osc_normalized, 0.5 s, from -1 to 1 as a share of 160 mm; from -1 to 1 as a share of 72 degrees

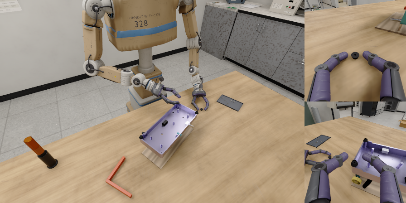R 440 -36 173, 73 61 -31, 65 -76 0, 30, tips 0 -23 146, 0 23 147. L 454 168 10, 83 -47 -30, -50 -87 0, 31, tips 0 24 146, 0 -24 147. Base. Camera 911 -445 717, -65 35 -68, 49 87 -2

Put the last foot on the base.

[0.002, 0.000, -0.001, 0.000, 0.000, 0.000, 0.52, 0.000, 0.000, 0.000, 0.000, 0.000, 0.000, 0.000, 0.000, 0.000, 0.000, 0.000, 0.000, 0.65, 0.000, -0.032, 0.000, 0.000, 0.028, -0.001, 0.000, 0.000, 0.000]
